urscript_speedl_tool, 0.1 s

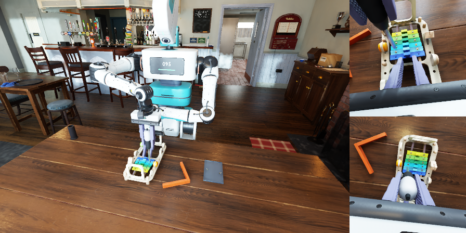R -127 484 676, 0 100 1, -98 0 21, 34. L -148 600 726, -14 76 -63, -98 0 21, 25. Base. Camera 644, 0 45 89, 100 -1 0

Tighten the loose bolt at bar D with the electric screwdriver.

speedl(in_tool([0.001, 0.005, -0.057, 0.00, 0.00, 0.00]), a=5) # right
rq_move(206) # right
speedl(in_tool([0.000, 0.000, 0.000, 0.00, 0.00, 0.00]), a=5) # left
rq_move(206) # left
set_base([0.000, 0.000, 0.00])
